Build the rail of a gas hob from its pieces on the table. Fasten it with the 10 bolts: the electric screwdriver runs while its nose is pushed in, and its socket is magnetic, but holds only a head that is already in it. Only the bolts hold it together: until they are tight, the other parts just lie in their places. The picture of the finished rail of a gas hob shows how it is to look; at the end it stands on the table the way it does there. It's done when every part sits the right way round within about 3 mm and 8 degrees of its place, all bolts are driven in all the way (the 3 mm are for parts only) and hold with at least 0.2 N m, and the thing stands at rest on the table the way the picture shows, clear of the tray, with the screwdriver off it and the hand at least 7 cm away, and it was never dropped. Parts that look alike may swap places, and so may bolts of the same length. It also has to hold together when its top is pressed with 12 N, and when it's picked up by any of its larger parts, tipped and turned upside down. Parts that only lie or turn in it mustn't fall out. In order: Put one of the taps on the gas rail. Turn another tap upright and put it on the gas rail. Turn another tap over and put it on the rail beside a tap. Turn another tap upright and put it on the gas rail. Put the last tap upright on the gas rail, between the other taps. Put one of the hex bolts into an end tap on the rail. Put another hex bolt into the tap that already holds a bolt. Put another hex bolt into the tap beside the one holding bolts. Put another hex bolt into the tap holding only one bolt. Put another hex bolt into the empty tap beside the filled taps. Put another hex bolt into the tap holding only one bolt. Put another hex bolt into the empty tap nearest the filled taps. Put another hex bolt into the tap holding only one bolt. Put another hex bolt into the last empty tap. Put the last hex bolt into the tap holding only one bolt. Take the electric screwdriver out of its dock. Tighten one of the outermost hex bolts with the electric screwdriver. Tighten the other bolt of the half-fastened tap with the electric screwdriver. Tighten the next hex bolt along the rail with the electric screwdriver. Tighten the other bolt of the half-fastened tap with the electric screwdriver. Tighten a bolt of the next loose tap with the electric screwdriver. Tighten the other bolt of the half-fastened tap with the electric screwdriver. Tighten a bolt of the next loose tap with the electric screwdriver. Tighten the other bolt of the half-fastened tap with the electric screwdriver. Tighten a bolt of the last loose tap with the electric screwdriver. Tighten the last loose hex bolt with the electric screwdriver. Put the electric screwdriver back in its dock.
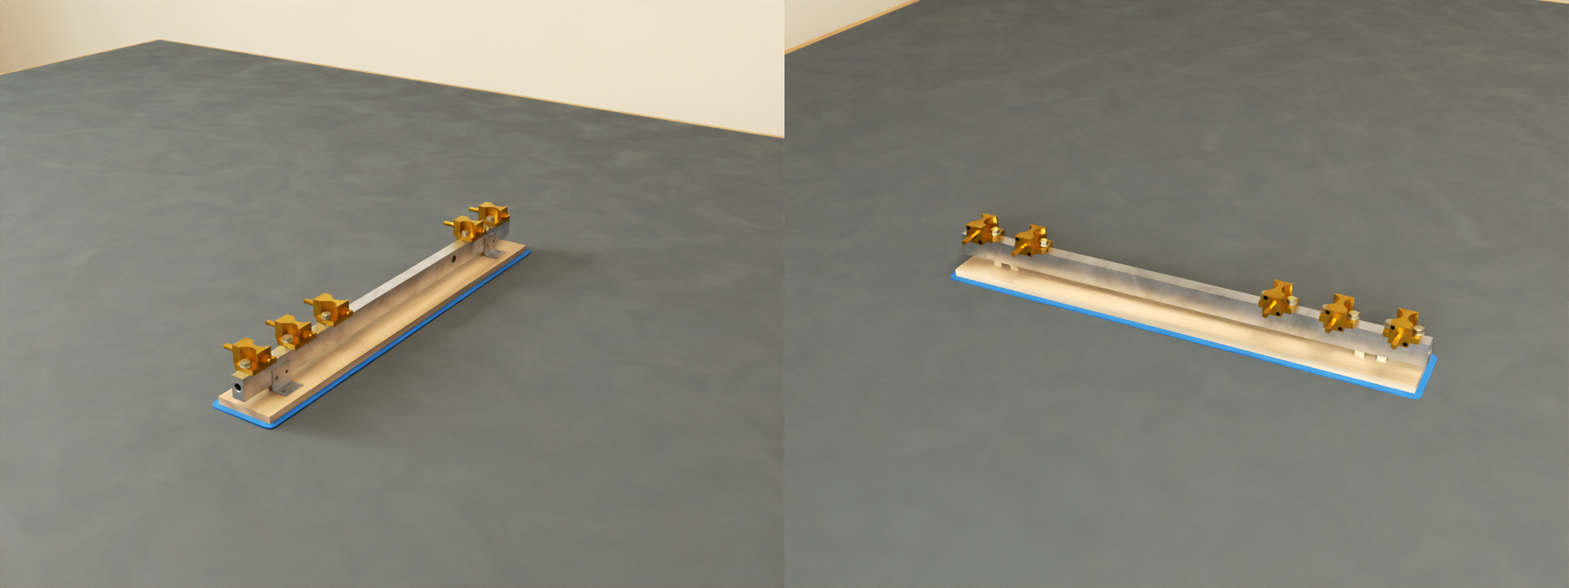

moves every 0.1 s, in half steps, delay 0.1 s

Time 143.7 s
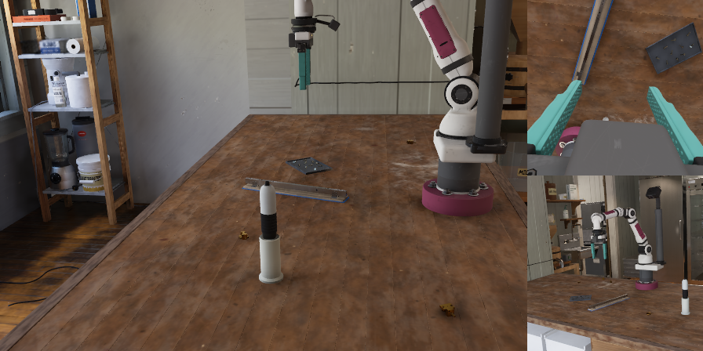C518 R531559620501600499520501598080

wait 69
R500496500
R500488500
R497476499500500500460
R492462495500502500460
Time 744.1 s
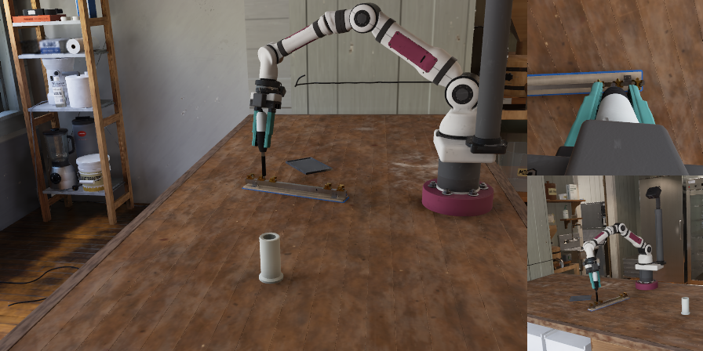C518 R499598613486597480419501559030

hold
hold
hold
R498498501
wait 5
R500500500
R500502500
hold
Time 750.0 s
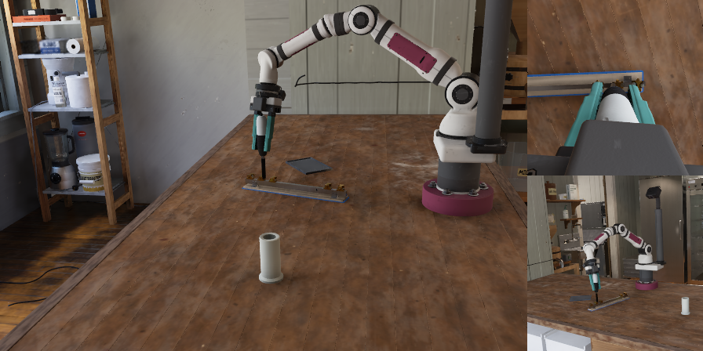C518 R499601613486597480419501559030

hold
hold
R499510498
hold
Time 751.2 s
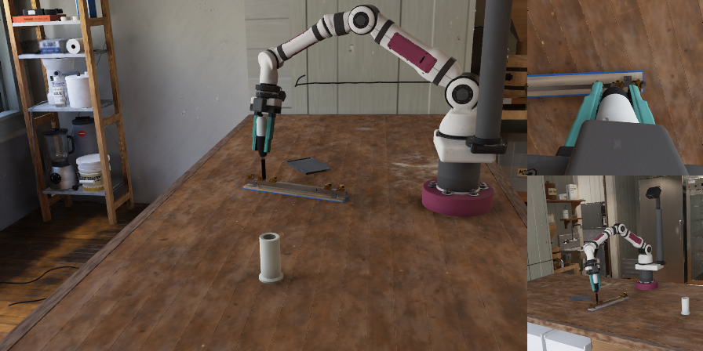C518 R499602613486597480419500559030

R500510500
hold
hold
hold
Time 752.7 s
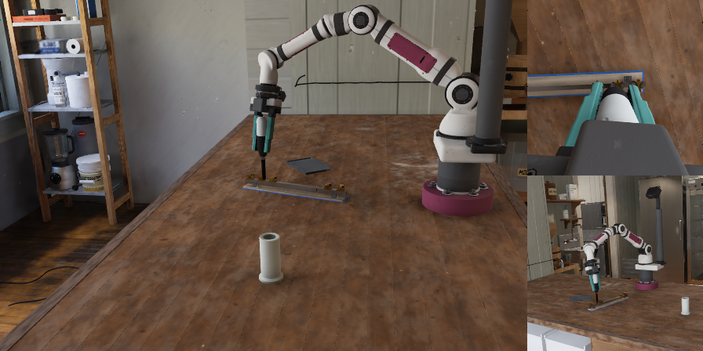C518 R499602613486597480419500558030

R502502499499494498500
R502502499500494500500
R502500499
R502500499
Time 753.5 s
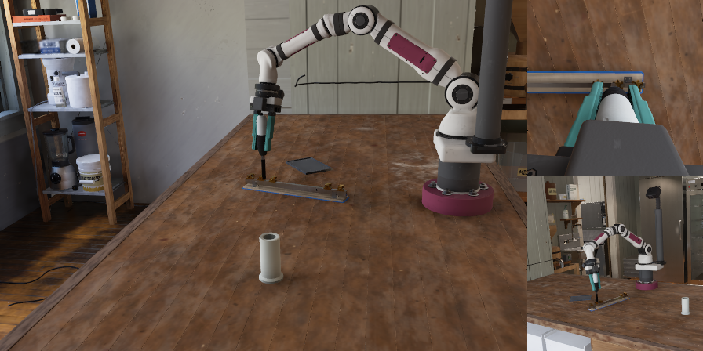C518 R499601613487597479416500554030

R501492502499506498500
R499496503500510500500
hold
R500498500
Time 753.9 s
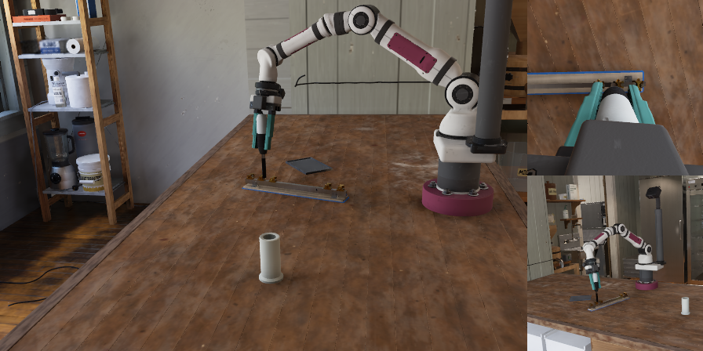C518 R499600613487597480418501558030

hold
hold
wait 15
R501492502
R503488501
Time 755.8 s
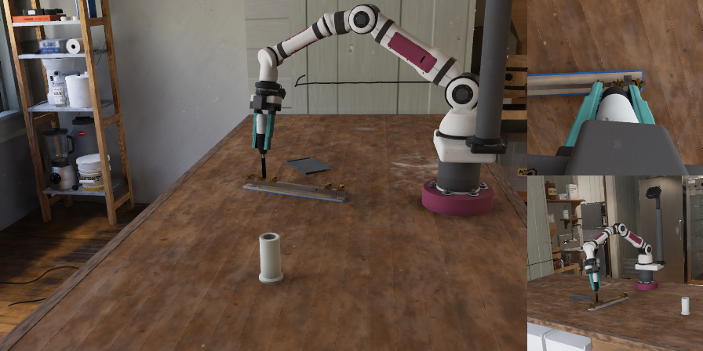C518 R499600613486597480419501558030

R500488500
R498490501
R493494504
R488496508
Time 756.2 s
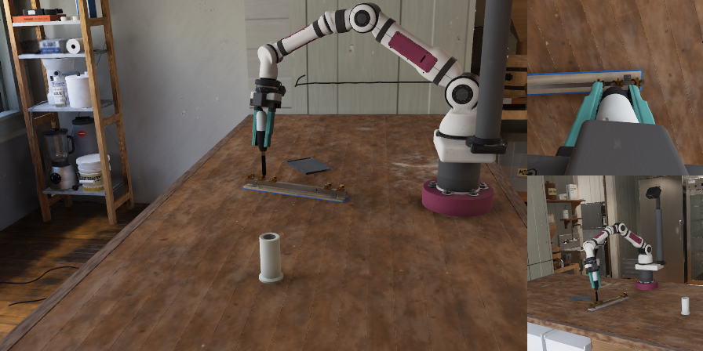C518 R499598613486597480419501558030

R483500506
R481502507
R486504504
R494504502
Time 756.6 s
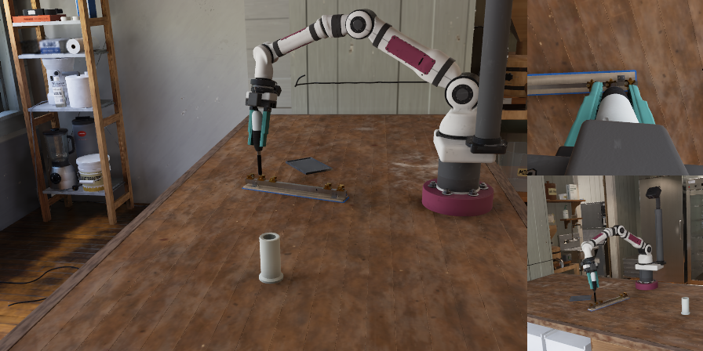C518 R496598615487597480419501558030

R498504501
R500504500
hold
R502502499
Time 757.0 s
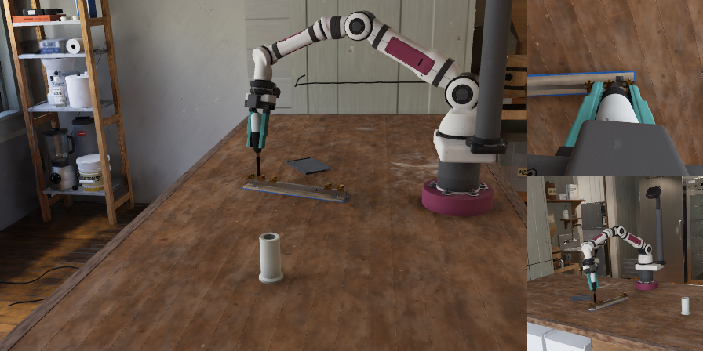C518 R496599615486597480419501558030

hold
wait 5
R498498501
hold
hold
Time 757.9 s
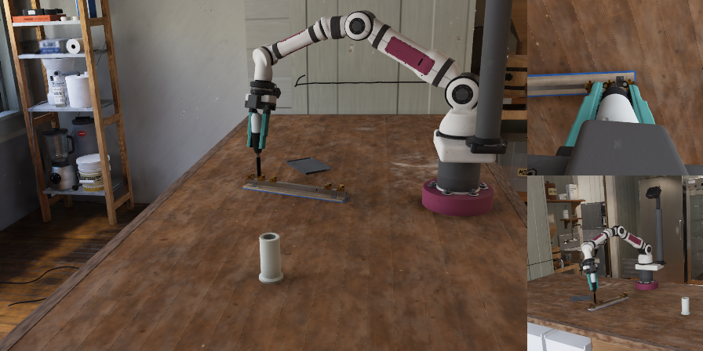C518 R496600615486597480419501558030

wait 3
R500500500
R500506500
R500510500
R500512500
R500510500
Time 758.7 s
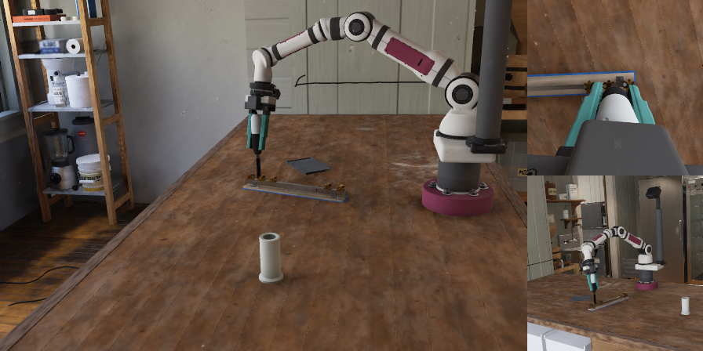C518 R496601615487597480419501558030

R500508500
R500508500
R500508500
R500508500
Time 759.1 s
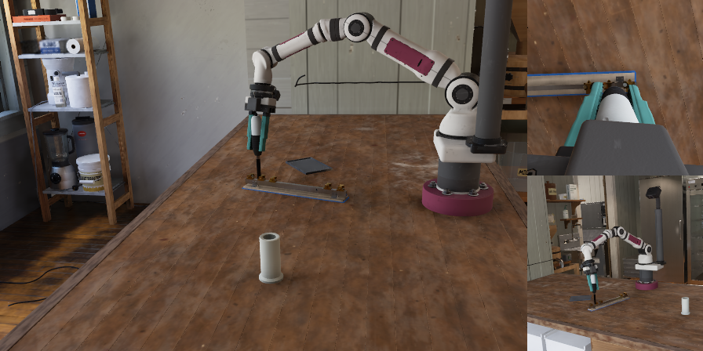C518 R496602615487597480418501558030

R500508500
R500510500
hold
hold
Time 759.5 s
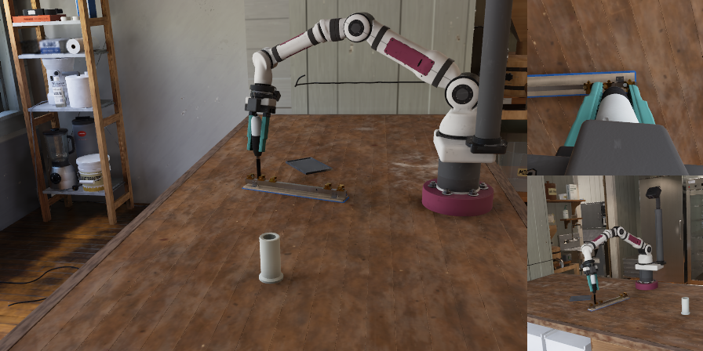C518 R496602615487597480419501558030

hold
hold
R500510500
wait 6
R500506500
R500504500
R500502500500498500500
R498500501500494500500
R500500500500492500500
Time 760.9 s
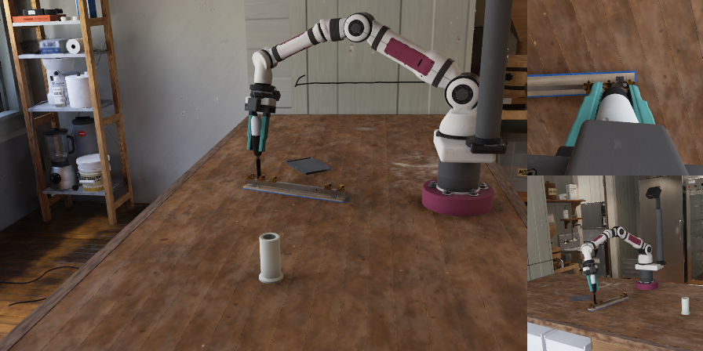C518 R496602615487597480419501558030

R500500500501494502500
R502500499501496502500
R502498499
R500498500
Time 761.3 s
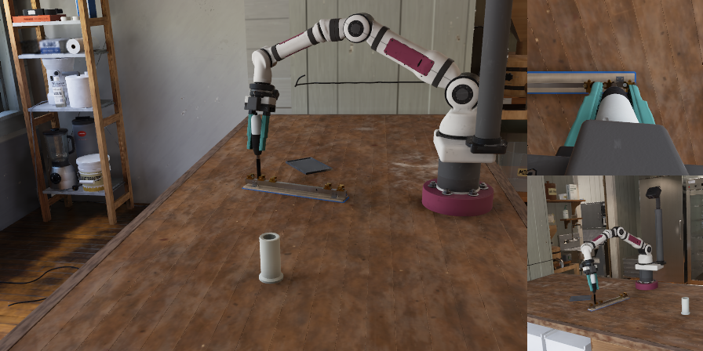C518 R496601615487597479416501555030

R500494500
R500492500
R498488501
R498492501500506500500
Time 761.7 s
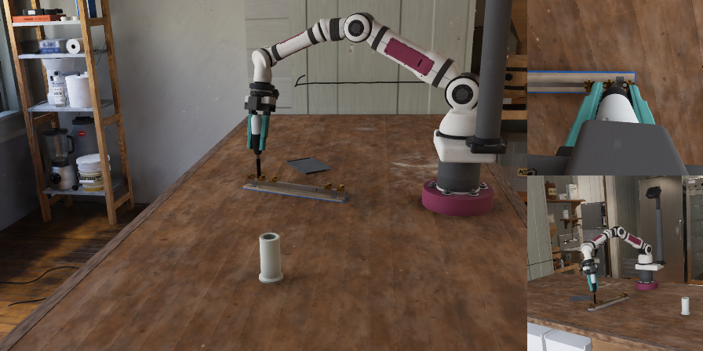C518 R496600615487597479416500554030

R499496503498510501500
R501498502498508501500
hold
R500500500
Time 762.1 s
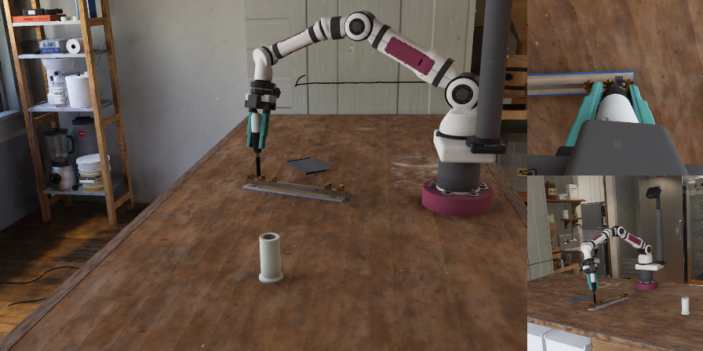C518 R496599615486597479419500558030

hold
hold
hold
R500498500
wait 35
R500498500
R500494500
R500490500
R501490502
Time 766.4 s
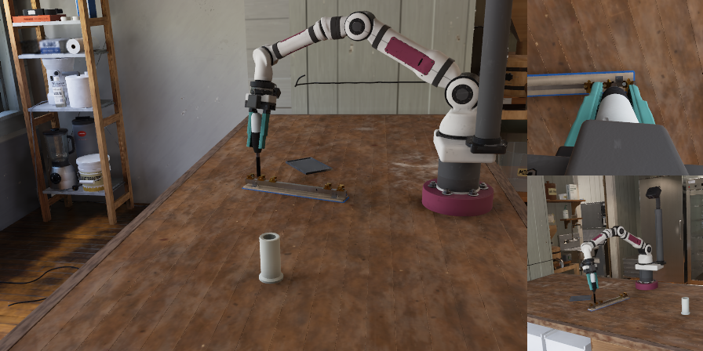C518 R496599615486597479419501558030

R497492502
R489494505
R482498509
R480500510
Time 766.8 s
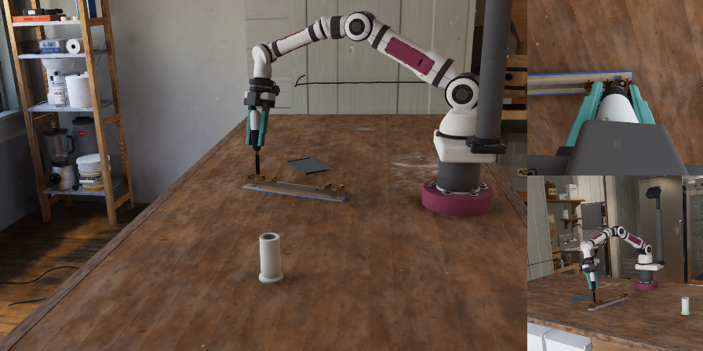C518 R495598615486597479419501558030

R482502509
R489502505
R497504502
hold
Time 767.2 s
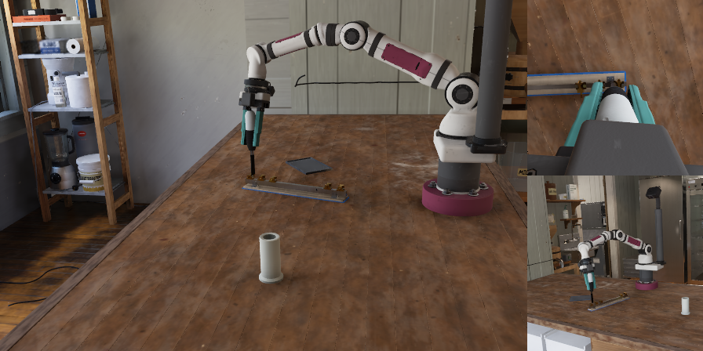C518 R491598617486597479419501558030

hold
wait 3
R499498498
hold
R501500497
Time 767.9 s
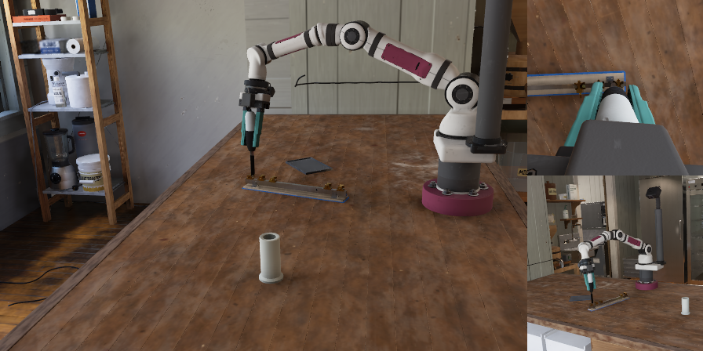C518 R491599617486597479419501558030

hold
R499498498
hold
R500498500
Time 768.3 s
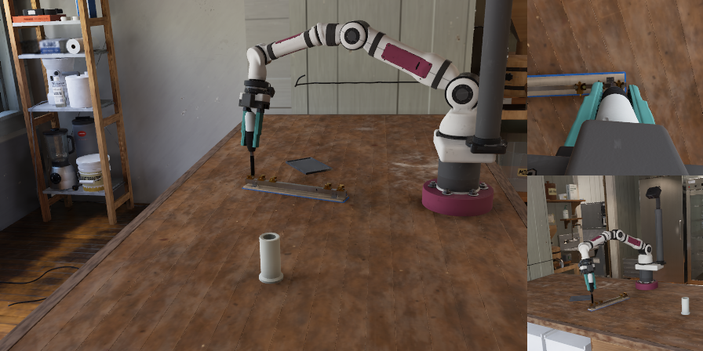C518 R491599617486597479419501558030

hold
R499498503
R499496503
hold
hold
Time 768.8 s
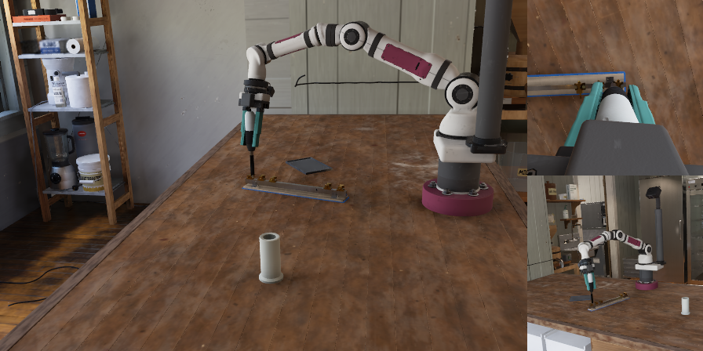C518 R491599617486597479419501558030

hold
hold
hold
R500500500
hold
R500502500
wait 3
R500500500
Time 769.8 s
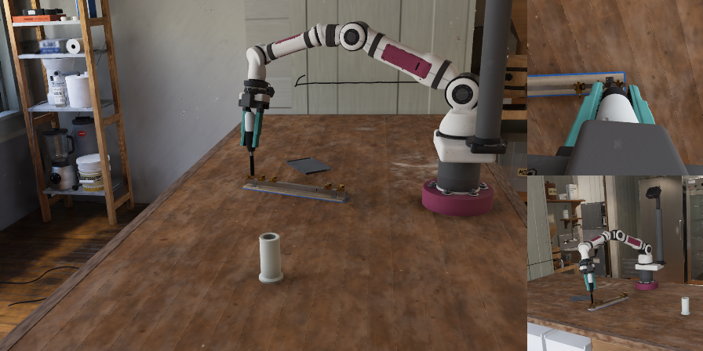C518 R491599617486597479419501558030

R500502500
hold
hold
R501500502
hold
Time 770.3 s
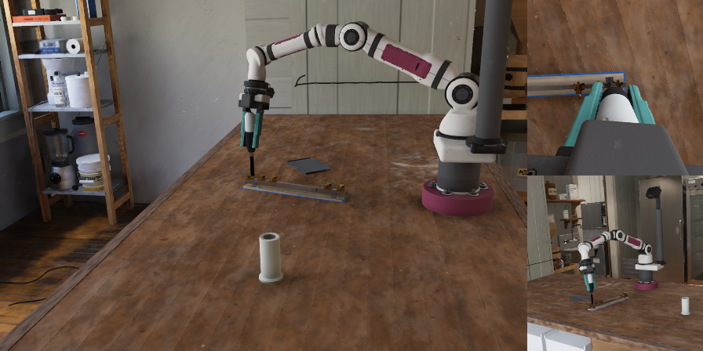C518 R491599617486597479419500558030

hold
hold
hold
hold
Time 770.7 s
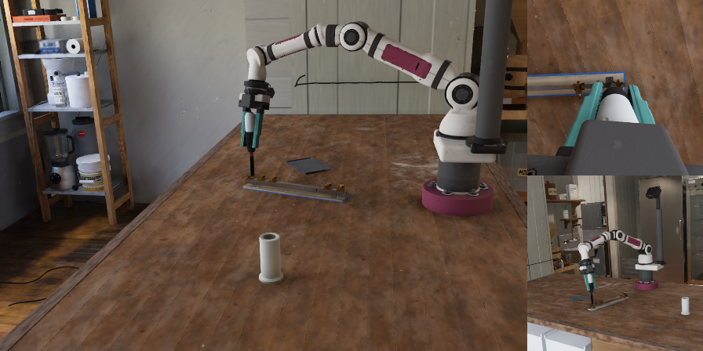C518 R491599617486597479419500558030

hold
hold
hold
R501502502
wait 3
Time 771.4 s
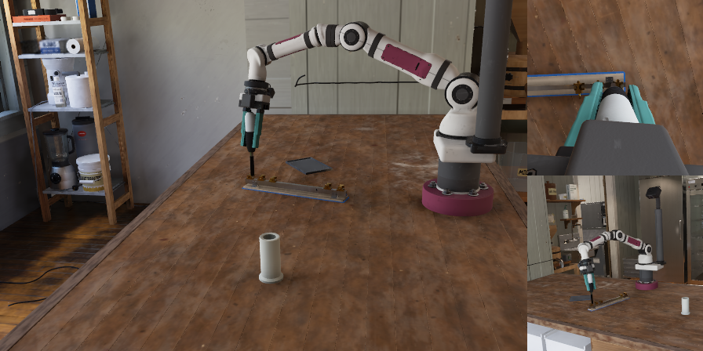C518 R491599617485597479419501558030

R500500500
hold
hold
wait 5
R500504500
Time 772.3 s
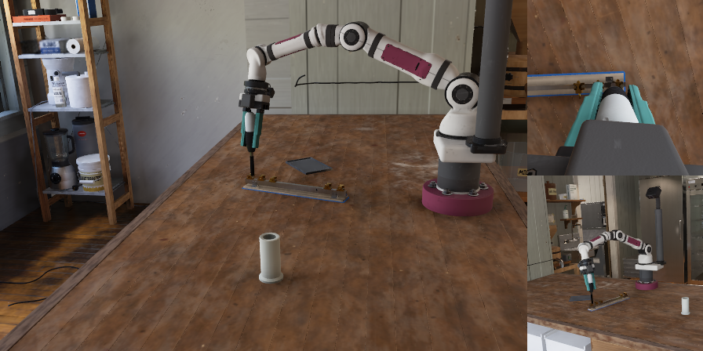C518 R491599617486597479419501558030

R500506500
hold
R501506502
R501508502
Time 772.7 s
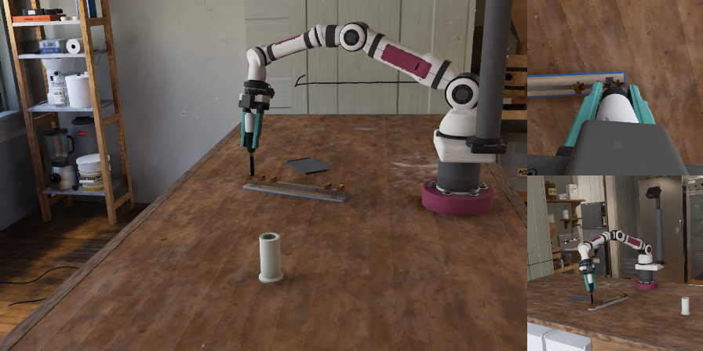C518 R491600617486597479419501558030

hold
hold
hold
hold
R501508502
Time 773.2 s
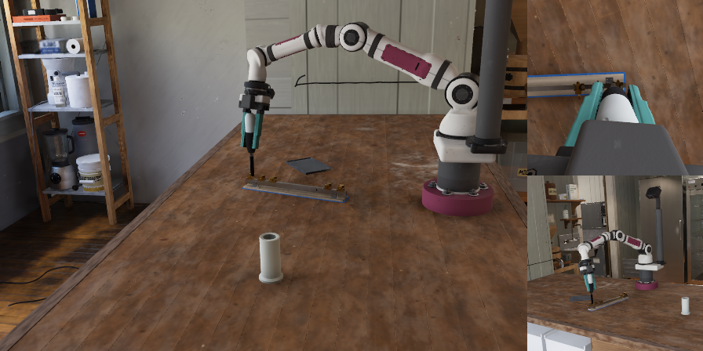C518 R491600617485597479419501558030

hold
hold
R501508502
hold
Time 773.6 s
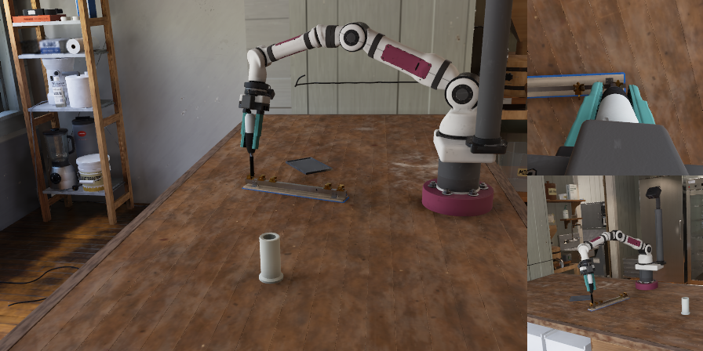C518 R491600617485596478419501558030

hold
hold
hold
hold
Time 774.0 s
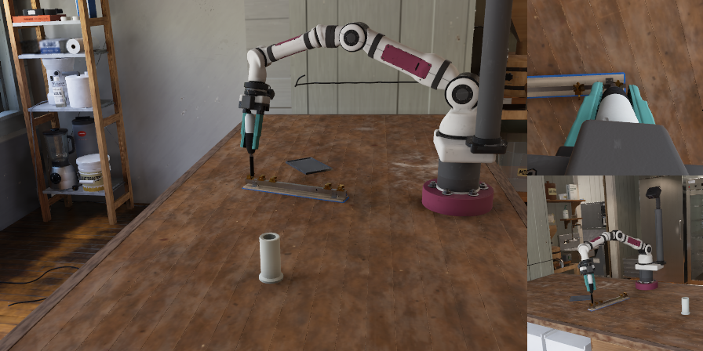C518 R491600617485597478419501558030

hold
hold
hold
hold
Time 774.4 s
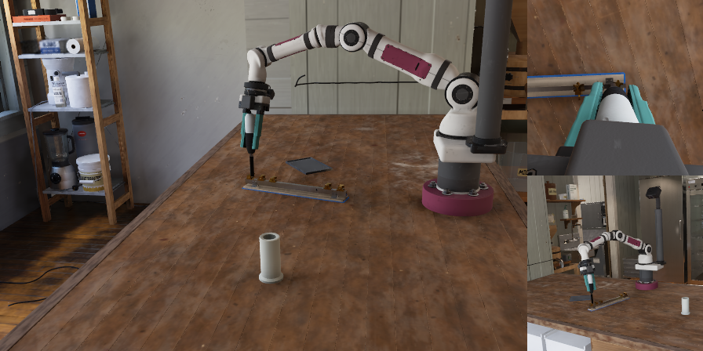C518 R491600617485597478419501558030

hold
R501504502
R500498500502500499500
R500494500
R501492502
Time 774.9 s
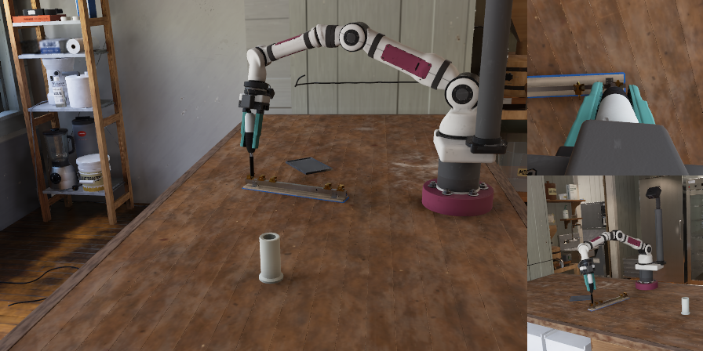C518 R491600617485597479419501558030

R501490502500500500500
R500486500
R500486500
R500484500
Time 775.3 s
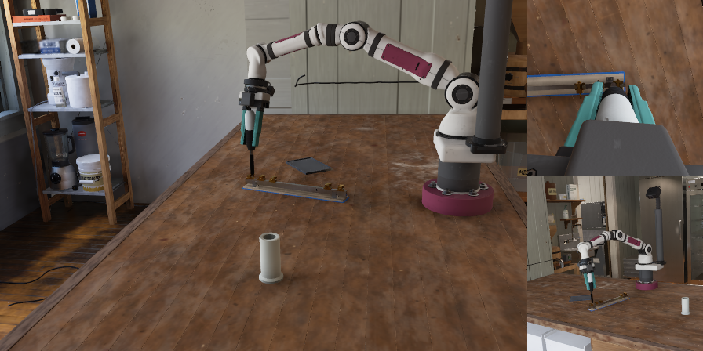C518 R491598617486597479419501558030

R496488498
R494494494502500499500
R496498493
hold
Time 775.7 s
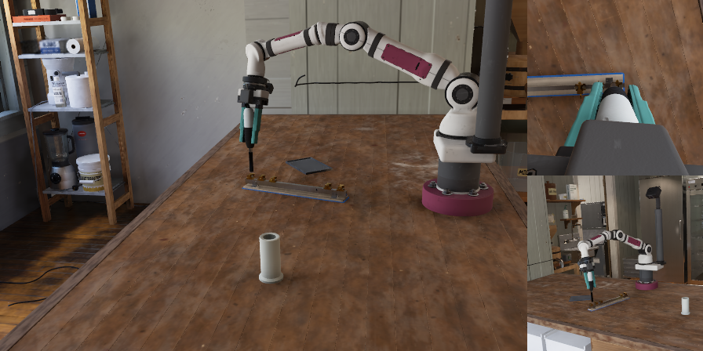C518 R490596616486597479419501558030

hold
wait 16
R501500502
R502504503
R503508505
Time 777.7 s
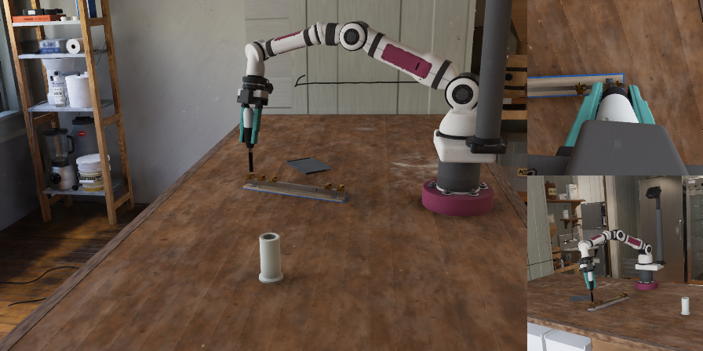C518 R490596616486597479419501558030

R503510505
R502508503
R501506502
hold
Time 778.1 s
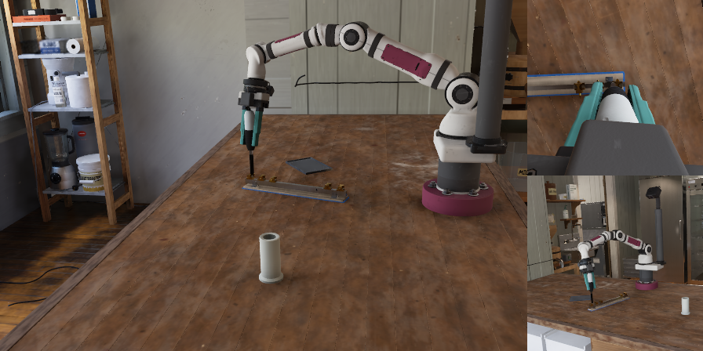C518 R491598617486597479419501558030

hold
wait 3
R502500499
hold
hold
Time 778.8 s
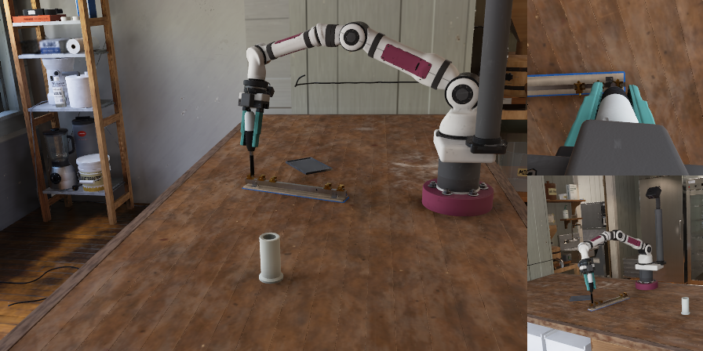C518 R491599617486597479419501558030

hold
hold
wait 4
R501500502
hold
